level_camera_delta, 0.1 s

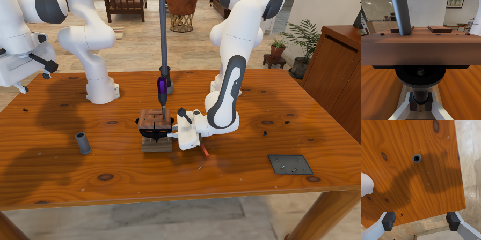R -468 342 616, 0 100 1, -28 1 -96, 80. L -35 604 666, -98 20 -5, -5 0 100, 12. Camera 669, 1 63 78, 100 -1 0

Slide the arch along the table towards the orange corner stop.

R500500500 L504499500499498501490
